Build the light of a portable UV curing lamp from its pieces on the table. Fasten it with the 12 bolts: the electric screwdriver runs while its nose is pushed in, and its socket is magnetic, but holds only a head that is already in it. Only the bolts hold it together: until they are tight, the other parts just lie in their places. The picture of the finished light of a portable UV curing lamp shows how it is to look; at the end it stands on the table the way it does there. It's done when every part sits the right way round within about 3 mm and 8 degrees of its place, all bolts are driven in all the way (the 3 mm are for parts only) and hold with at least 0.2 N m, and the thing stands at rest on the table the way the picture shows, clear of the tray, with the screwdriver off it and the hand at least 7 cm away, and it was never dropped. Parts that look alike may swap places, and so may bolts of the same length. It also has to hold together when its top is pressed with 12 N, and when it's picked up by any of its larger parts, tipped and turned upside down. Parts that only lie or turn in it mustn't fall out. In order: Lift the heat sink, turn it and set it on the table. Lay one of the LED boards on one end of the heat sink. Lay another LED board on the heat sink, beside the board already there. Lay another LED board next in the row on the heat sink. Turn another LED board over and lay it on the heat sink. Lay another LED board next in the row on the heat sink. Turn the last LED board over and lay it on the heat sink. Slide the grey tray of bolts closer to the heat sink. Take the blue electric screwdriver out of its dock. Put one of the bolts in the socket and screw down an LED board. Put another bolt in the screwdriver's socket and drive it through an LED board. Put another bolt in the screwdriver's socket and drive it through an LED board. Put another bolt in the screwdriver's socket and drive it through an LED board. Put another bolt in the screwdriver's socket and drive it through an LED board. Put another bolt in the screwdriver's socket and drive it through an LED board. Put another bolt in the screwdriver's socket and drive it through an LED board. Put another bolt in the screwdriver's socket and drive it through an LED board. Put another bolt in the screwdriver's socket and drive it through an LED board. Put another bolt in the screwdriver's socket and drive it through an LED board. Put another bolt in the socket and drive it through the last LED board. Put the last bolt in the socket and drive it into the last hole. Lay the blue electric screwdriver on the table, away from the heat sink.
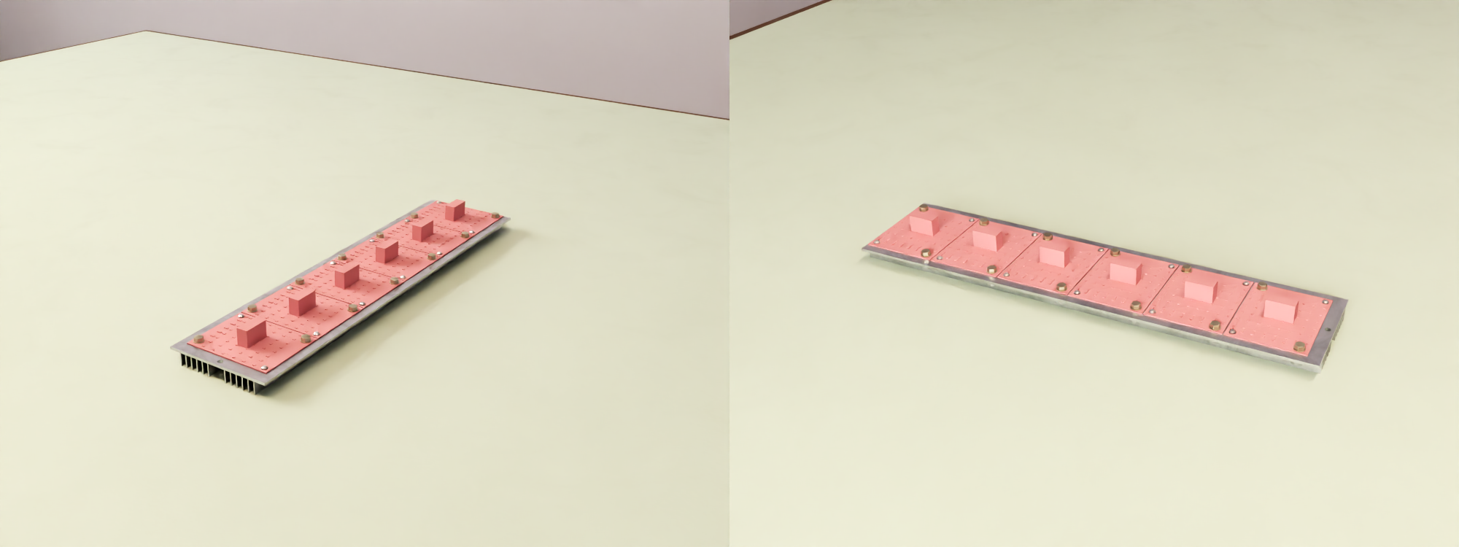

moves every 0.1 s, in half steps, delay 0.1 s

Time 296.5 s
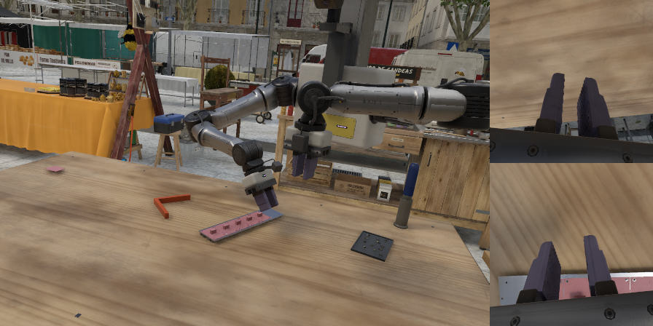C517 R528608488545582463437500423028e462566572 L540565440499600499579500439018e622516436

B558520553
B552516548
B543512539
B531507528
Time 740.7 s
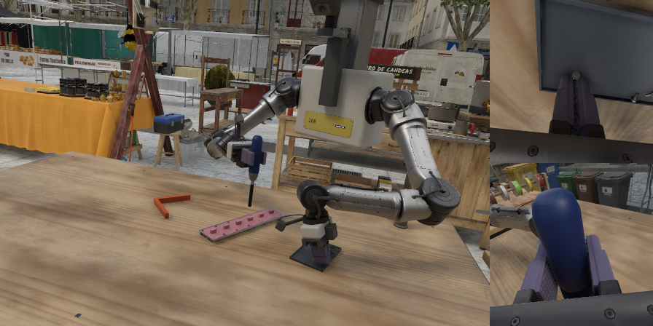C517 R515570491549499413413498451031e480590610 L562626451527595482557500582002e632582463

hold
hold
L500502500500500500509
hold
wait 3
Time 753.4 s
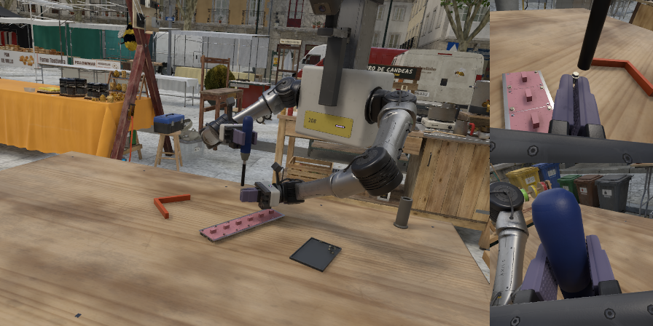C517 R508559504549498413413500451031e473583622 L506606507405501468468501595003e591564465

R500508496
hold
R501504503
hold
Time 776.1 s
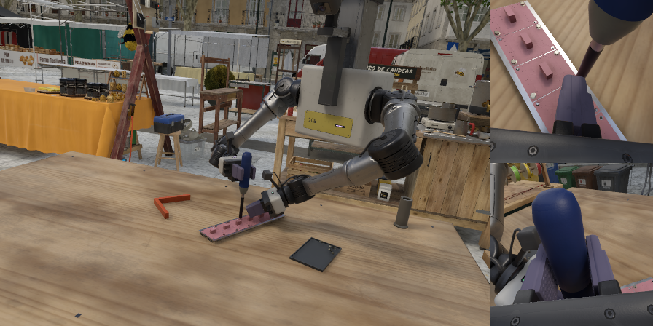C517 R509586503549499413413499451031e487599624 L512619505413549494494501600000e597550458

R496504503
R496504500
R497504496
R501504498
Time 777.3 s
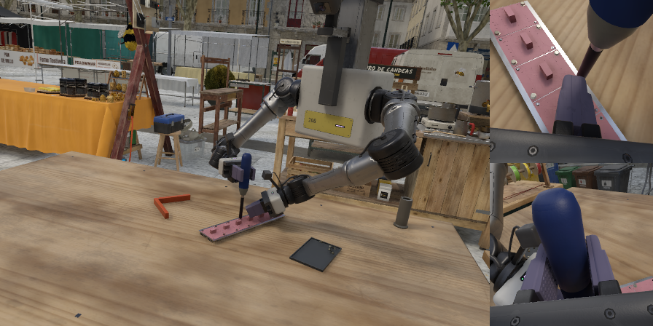C517 R509587503549499413413499451031e488600624 L512619505413549494494501600000e597550458

hold
R504510502
hold
hold
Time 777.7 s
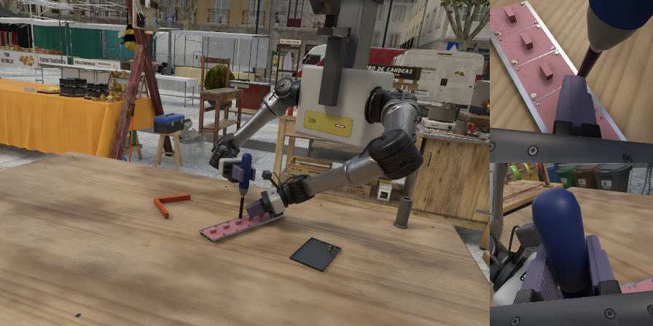C517 R509587503549499413413498451031e488600624 L512619505413549494494501600000e597550458

hold
hold
hold
hold
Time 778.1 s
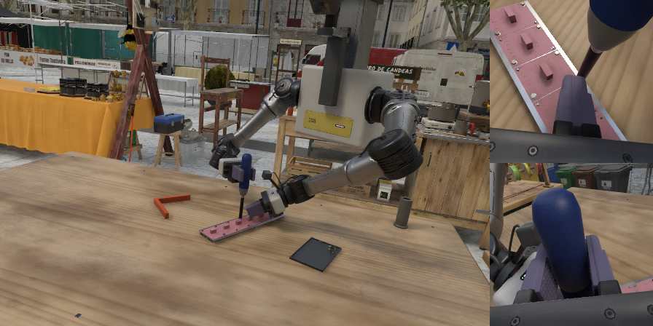C517 R509587503549499413413498451031e488600624 L512619505413549494494501600000e597550458

R503508499
hold
R503510499
hold
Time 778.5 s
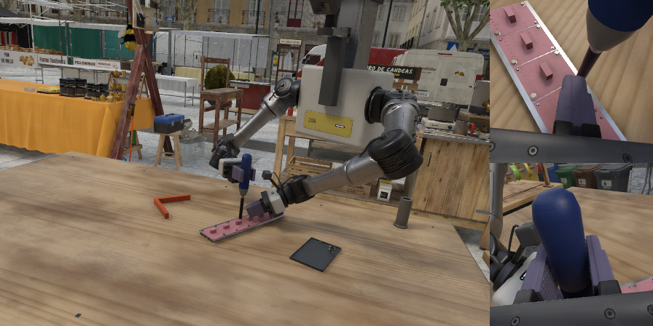C517 R509587503549499413413499451031e488600624 L512619505413549494494501600000e597550458

hold
hold
hold
hold
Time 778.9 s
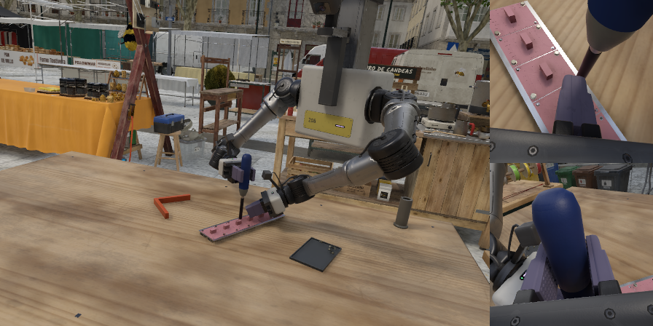C517 R509587503549499413413499451031e488600624 L512619505413549494494501600000e597550458

R504510500
hold
hold
hold
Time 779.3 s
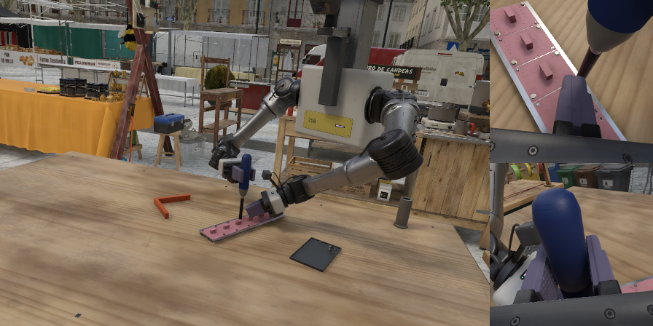C517 R509587503549499413413499451031e488600624 L512619505413549494494501600000e597550458

hold
hold
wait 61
R504508502
R503498499
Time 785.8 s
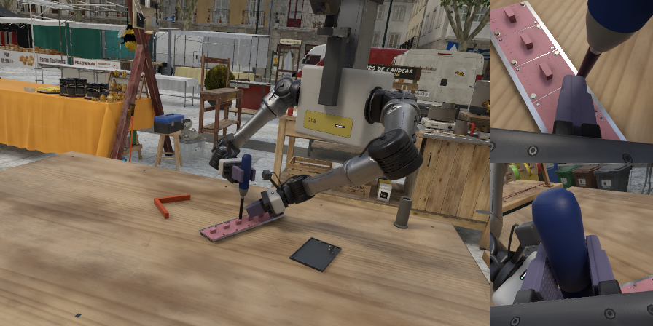C517 R509587503549499413413499451031e488600624 L512619505413549494494501600000e597550458

R503486499
R503472499
R502454501
R500434500
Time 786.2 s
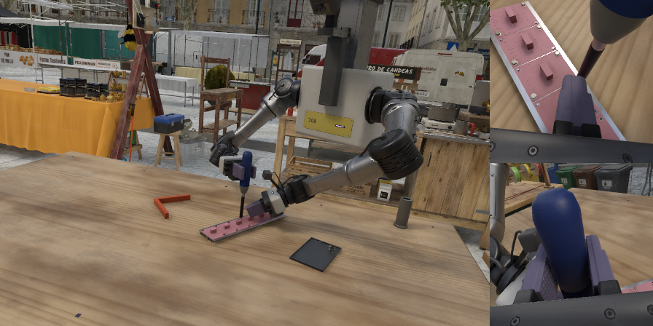C517 R510584503549499413413499451031e486599624 L513619505413549494494501600000e597550457

R496430498 L498498499501500498500
R498440499 L500490500507498495500
R500458500 L505478498515494488514
R500478500 L519466494529488475507
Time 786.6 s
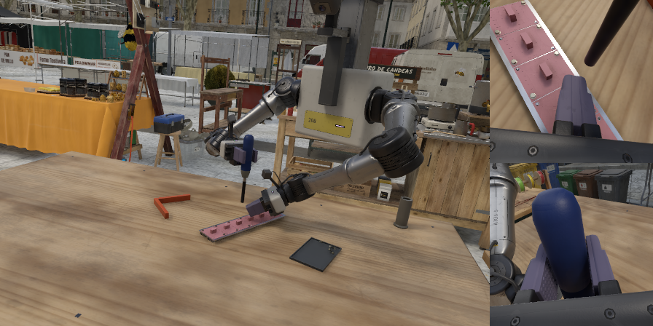C517 R510571503549499413413499451031e479591623 L513617505414551495493497600000e597549457

L539464486540480462500
L568478474547472453500
R501500498 L593496465548466446500e552426478
Re500500500 L604504460545462444500e573452477
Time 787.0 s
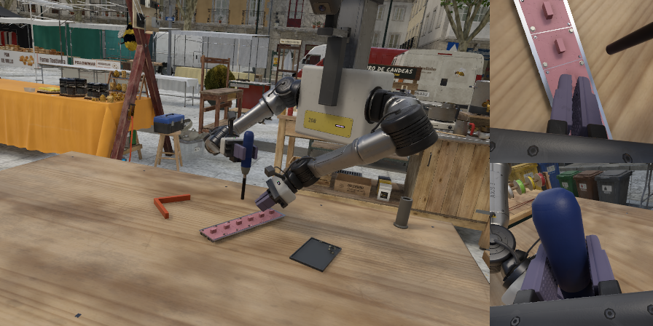C517 R509569503549499413413499451031e478590622 L523612502432573501473474593005e601534454

L607504459541460443500e584474478
L605504458537456442500e589496481
Re498500499 L605498458532454442500e582492486
L608504457527452440500e570498491
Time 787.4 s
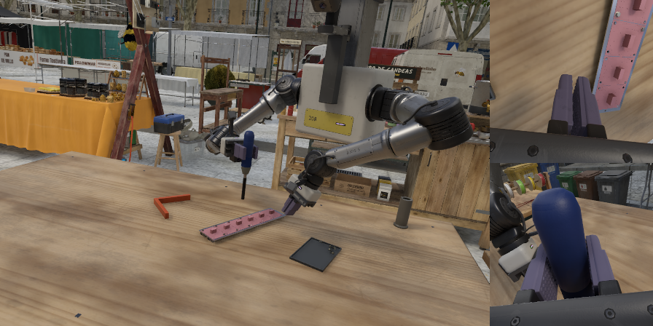C517 R510569503549499413413499451031e479589622 L545612493464593509436468570004e617528450

Re492506498 L604504460521452439500e559504495
L597506465514454442500
L581522475510462451500
L549536487504478471500
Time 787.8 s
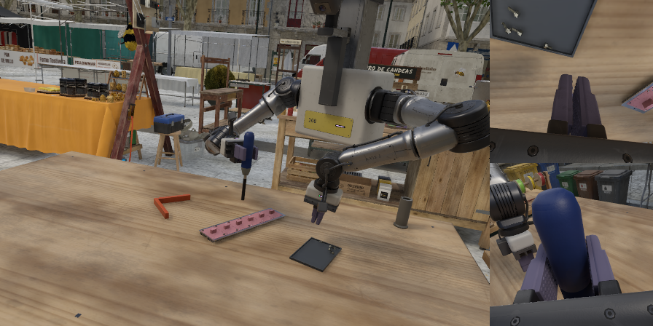C517 R510570503549499413413499451031e478590622 L566613486498599517409492540004e630528448

L521546499e496534500
Re500502500 L506540505
L503526504e502530501
L500510500
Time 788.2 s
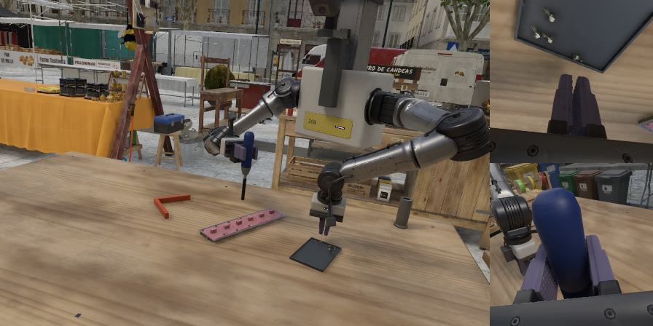C517 R510569503549499413413499451031e477590622 L570621486506598518406499534004e630533448

hold
hold
hold
hold
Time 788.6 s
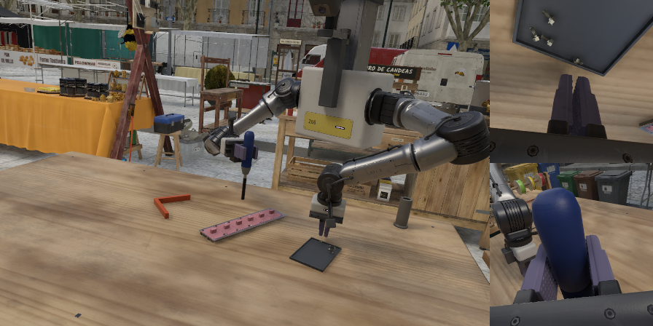C517 R510569503549499413413499451031e477590622 L570622486506598518406499534004e631535448

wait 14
L502504501
L503512504
L502518505
L499518502
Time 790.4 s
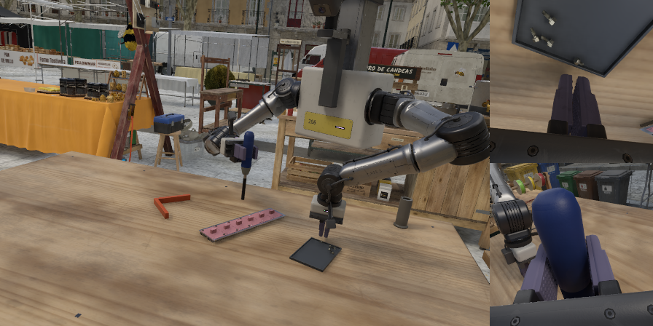C517 R510569503549499413413499451031e477590622 L571623486506598518406499534004e631536448

L497512492
L495506484
L494502481498498499500
L494500481
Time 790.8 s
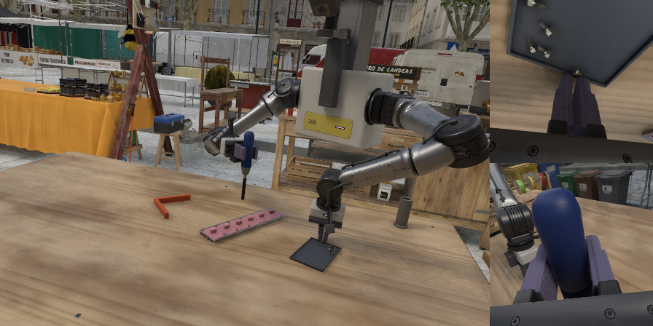C517 R510569503549499413413499451031e477590622 L570625485506598518406499534004e630537448

L493500483
L493500483
L494500481
L494500481
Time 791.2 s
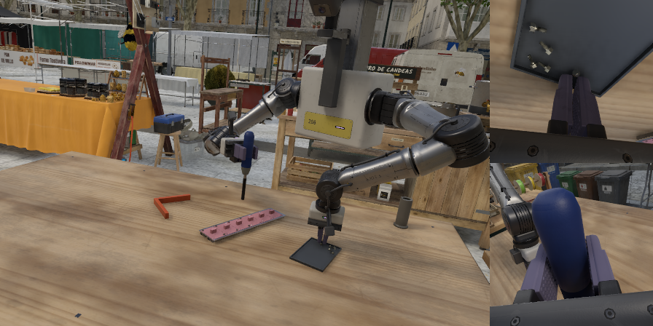C517 R510569503549499413413499451031e477590622 L569625482506598517406500534004e630537448

L492500480
L494496486503500499506
L497490494509500496500
L498484499516500495500
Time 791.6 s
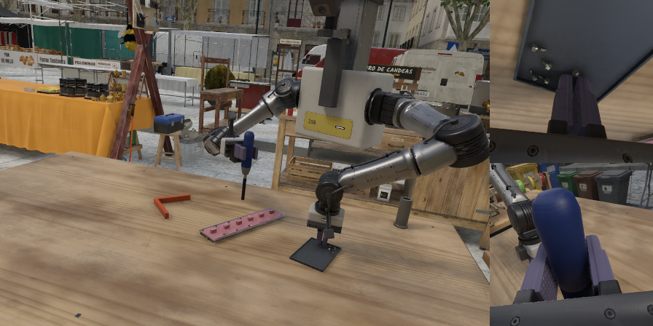C517 R510569503549499413413499451031e477590622 L568625478506598518406500534004e630537448

L498484499519500494500
L499488497516500495500
hold
hold
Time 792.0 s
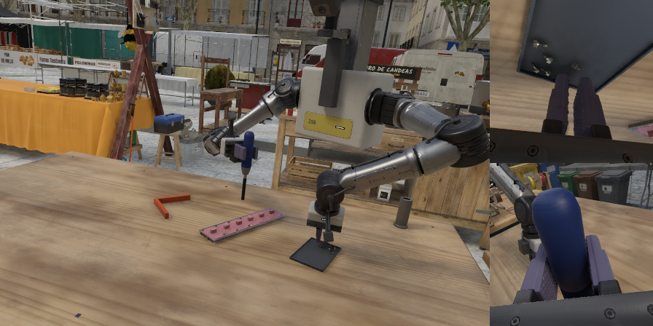C517 R510569503549499413413499451031e477590622 L567622478510595529406500534010e631537448

hold
hold
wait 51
L500494500500492500500
L500488500498478499500e510488498
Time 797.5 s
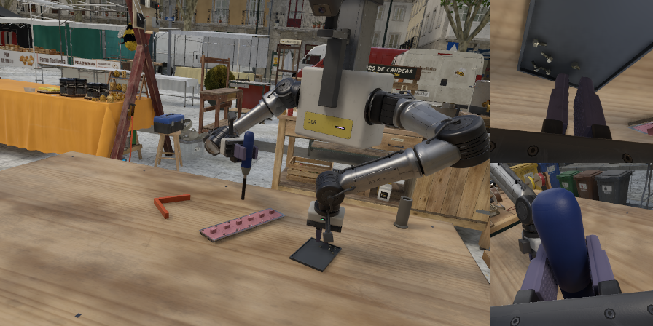C517 R510569503549499413413499451031e477590622 L567622478510595530406500533010e631537448

Re500500500 L500472500498454499500
L496456498498432499500
L492460494500420500500
L490488486502422501500
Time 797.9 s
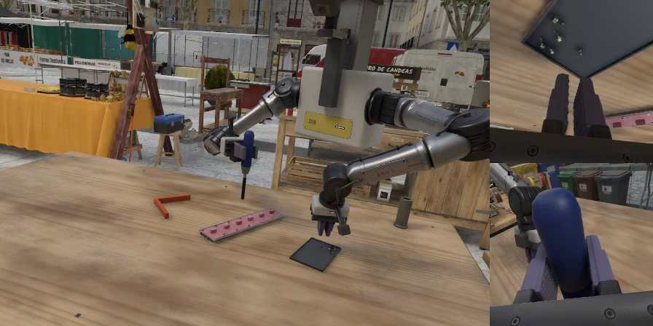C517 R510569503549499413413499451031e477590622 L567615478499595531400500497010e636533448

L487512491504444502500
L489534503
L492540511500494500500
L494530508
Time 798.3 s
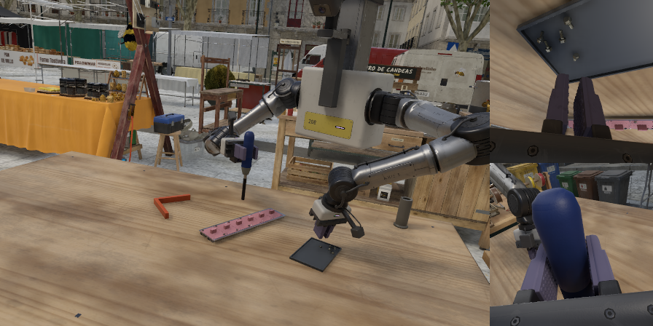C517 R510570503549499413413499451031e477590622 L565619477489595531406500465010e639535449

L498516504500500500500
hold
hold
hold
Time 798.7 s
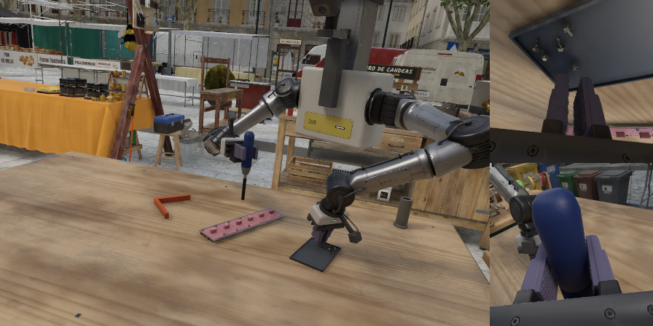C517 R510569503549499413413499451031e477590622 L564622478489595530406500465010e638537449

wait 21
L499506502
L500512504
L500516504
L498514504
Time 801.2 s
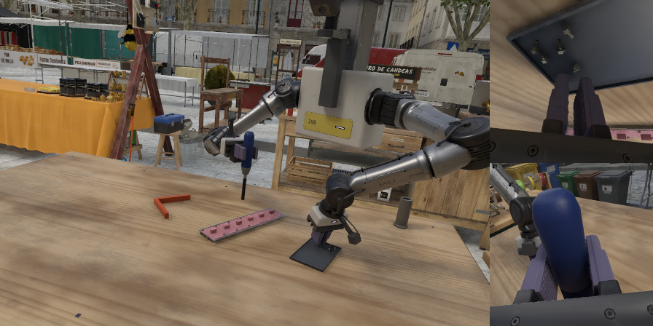C517 R510569503549499413413499451031e477590622 L564624479489595531406500465010e637538449

L496512503
L498508504
L499506502
L500504500
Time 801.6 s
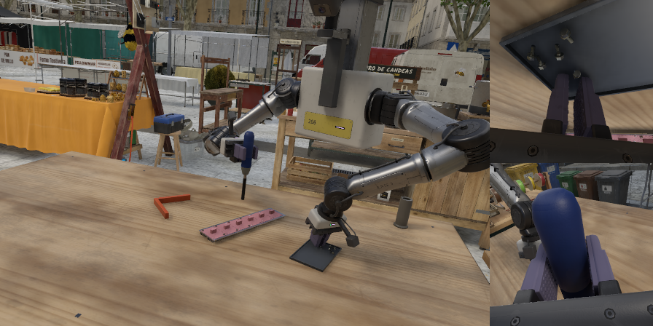C517 R510569503549499413413499451031e477590622 L564626479489595530406500465010e636539449

L501504498500500500497
hold
hold
hold
L503504499500500500497
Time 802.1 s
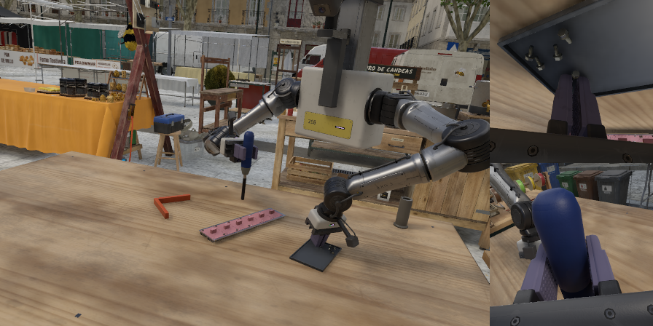C517 R509569503549499413413499451031e477590622 L564626479488595530406500465004e636539449

hold
hold
hold
hold
L502504501501500498509
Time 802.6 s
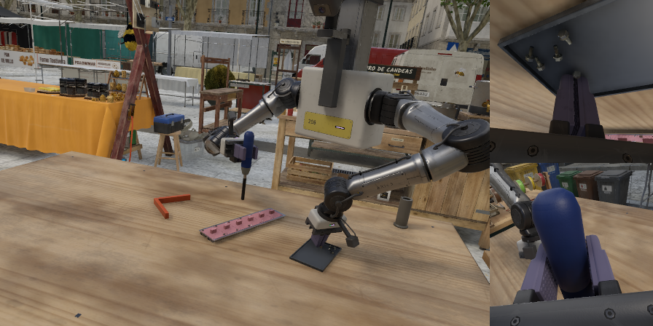C517 R510569503549499413413499451031e477590622 L564626479488595530406500465002e636539449

hold
hold
hold
hold
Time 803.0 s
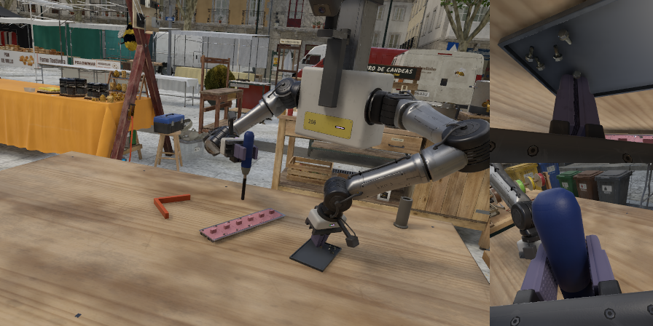C517 R510569503549499413413499451031e477590622 L564626479489595531406500465002e636539449

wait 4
L502504501500500500509
hold
hold
hold
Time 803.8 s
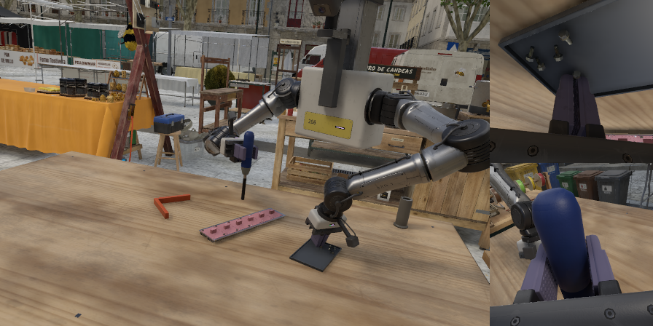C517 R510569503549499413413499451031e477590622 L564626479489595530406500465003e636539449

hold
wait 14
R503498499 L500500500500500500500
R513486493 L500490500496508507500e507488499
R525472486 L498476499490520520500
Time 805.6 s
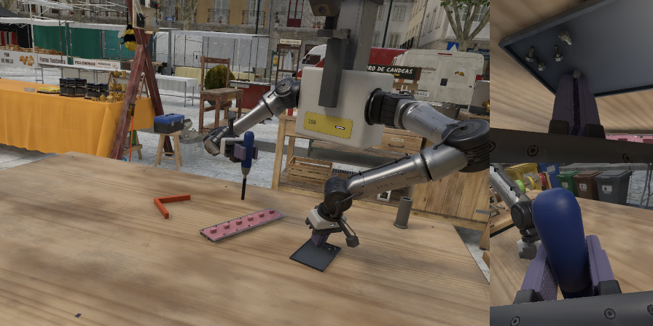C517 R510569503549499413413499451031e477590622 L564626479489595530406500465003e636539449

R542452477 L496452495478536534500
R552440470 L490436497468550544500
R548442473 L479430505458560550500
R534458482 L468438515448564552500
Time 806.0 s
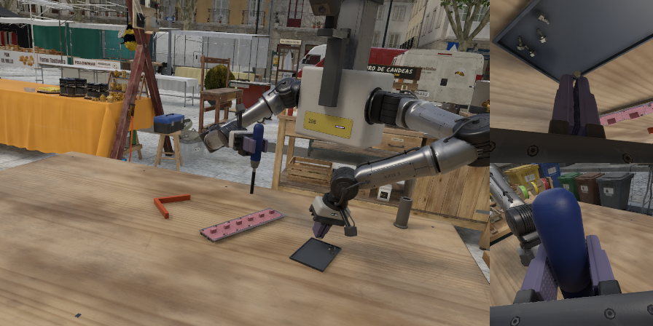C517 R517561499549499413413499451031e474585614 L563617479475594521403476490003e643535449

R517478493 L454456532440564550500
R505490498 L441474548434562544500
L430484556428558539500
L426486556422554536500
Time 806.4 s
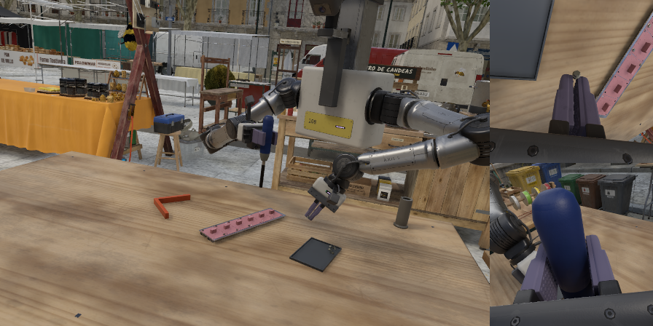C517 R522555496549499413413499451031e475584609 L555608484448586501425454547003e644536449

L425486553417550533500e399542504
L427486550417544529500
L428490543433532519500
L432496535453520512500
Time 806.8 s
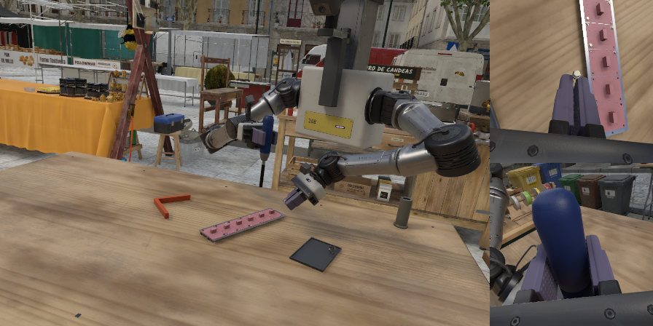C517 R522555496549499413413499451031e475584609 L539605495427565479459482589003e623544450

L436500523477510506500
L443504513
L458504507
L472504506500500500500
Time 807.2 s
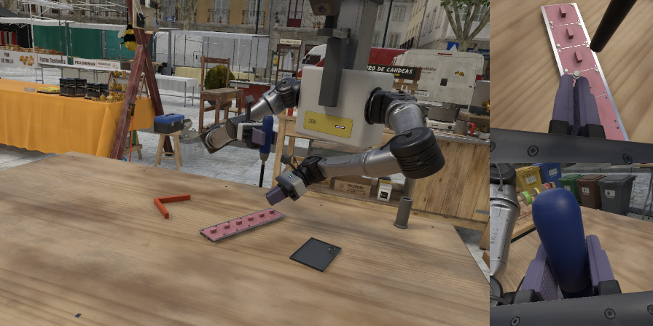C517 R522555496549499413413499451031e475584609 L526605500421556473468500595003e607547453

hold
hold
hold
hold
